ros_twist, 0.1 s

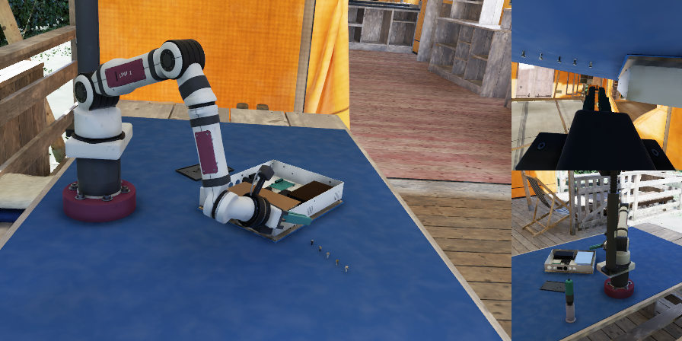R 476 -141 61, 76 54 -36, -59 81 -3, 6. Camera 283 -1167 557, 7 93 -35, 100 -5 8

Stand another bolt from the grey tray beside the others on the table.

twist: {linear: {x: -0.016, y: -0.042, z: -0.121}, angular: {x: 0.18, y: 0.09, z: -0.32}}
gripper: {position: 0.004}
